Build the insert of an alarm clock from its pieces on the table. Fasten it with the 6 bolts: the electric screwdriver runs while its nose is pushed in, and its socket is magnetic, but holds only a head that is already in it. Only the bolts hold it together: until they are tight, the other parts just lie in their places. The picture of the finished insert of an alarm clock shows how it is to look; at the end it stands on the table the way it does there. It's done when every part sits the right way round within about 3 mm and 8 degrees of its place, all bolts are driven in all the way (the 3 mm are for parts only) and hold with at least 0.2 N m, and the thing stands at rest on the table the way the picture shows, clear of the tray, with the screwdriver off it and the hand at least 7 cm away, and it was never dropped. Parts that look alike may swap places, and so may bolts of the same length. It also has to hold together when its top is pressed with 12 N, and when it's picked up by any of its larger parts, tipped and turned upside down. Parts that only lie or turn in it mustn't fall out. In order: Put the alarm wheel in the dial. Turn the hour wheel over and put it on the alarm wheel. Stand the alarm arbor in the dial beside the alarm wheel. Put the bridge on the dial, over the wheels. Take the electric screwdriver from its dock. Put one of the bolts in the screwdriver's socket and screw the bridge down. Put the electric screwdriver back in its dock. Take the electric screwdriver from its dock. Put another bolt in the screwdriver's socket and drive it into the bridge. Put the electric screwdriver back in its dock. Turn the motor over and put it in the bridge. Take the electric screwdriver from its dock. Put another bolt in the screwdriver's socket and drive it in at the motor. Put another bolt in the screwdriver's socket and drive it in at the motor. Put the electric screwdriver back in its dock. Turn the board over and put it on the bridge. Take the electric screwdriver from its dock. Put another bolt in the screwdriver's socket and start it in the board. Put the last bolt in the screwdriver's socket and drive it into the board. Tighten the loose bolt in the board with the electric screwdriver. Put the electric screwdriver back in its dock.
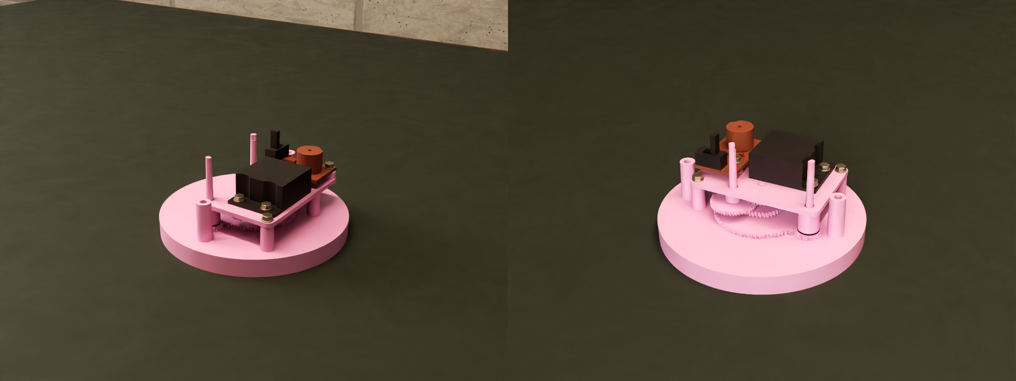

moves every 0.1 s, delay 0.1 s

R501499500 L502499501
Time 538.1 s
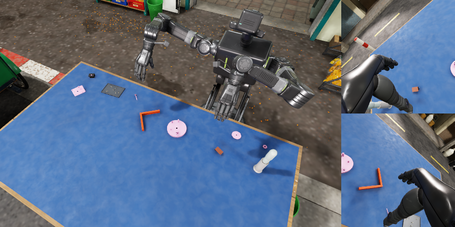C554 R465697466500600500453500412096t515488623i521606624m504606625r487607622l472604602e487674561 L557685391500600500547500588096t515512623i521394624m504394625r487393622l472396602e641667394

hold
L501499500
R502498501
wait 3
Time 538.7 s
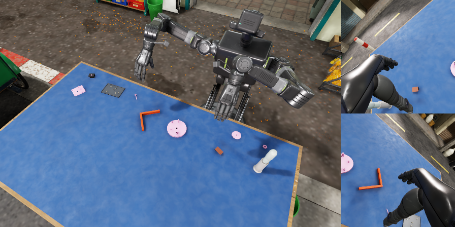C554 R465697466500600500453500412096t515488623i521606624m504606625r487607622l472604602e487674561 L557685391500600500547500588096t515512623i521394624m504394625r487393622l472396602e641667394

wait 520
R501497500 L502497501
R502490501 L503490502e503488504
R502481502499500501500 L503481502499500501500e505476508
R502473503e502474504 L503473503e506467510
R502472502e502465504 L502472502e504466511
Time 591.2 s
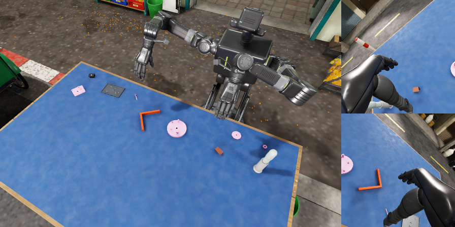C554 R465692466499600499453499412096t515488623i521606624m504606625r487607622l472604602e488668562 L557680392500600499547501588096t515512623i521394624m504394625r487393622l472396602e643659397

R501470500e502458504 L501469501e503463511
R501475499e500462503 L501476499e502469508
R501481499e499469502 L500482498e501476505
R501489499e497481501 L500490498501500500500
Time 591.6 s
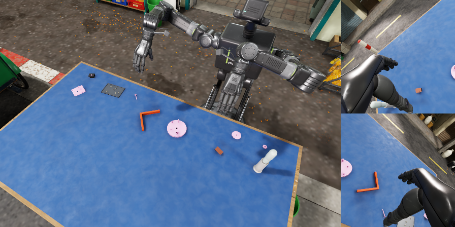C554 R465680467499600499453499412096t515488623i521606624m504606625r487607622l472604602e490651563 L558669392500600499547501588096t515512623i521394624m504394625r487393622l472396602e644645401

R500497499501500499500 L500498498
R501500499
R501500499500500500500
hold
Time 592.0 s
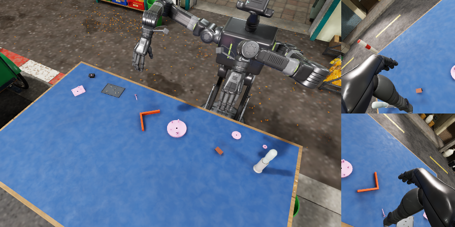C554 R465680466500600500453501412096t515488623i521606624m504606625r487607622l472604602e490649563 L557668391500600500547500588096t515512623i521394624m504394625r487393622l472396602e645644401

hold
hold
hold
hold
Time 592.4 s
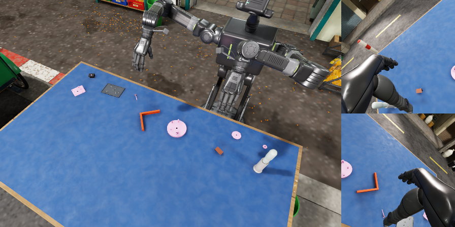C554 R465679466500600500453500412096t515488623i521606624m504606625r487607622l472604602e490649563 L557668391500600500547500588096t515512623i521394624m504394625r487393622l472396602e645644401

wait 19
L501499501501500500500
L498501504503500502500
L495503507506500505500
L491504511509500509500e502504497
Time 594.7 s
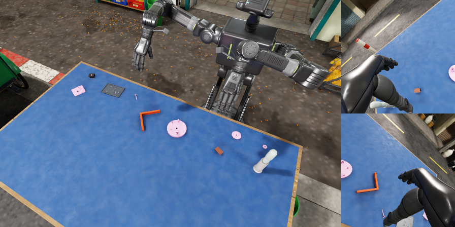C554 R465679466500600500453500412096t515488623i521606624m504606625r487607622l472604602e490649563 L556668393497600505547498588096t515512623i521394624m504394625r487393622l472396602e644645401

Re498502500 L488504515513499512500
L486504520517498514500e505506497
L484506523521498515500e506508497
L482497526525496518500e507507497
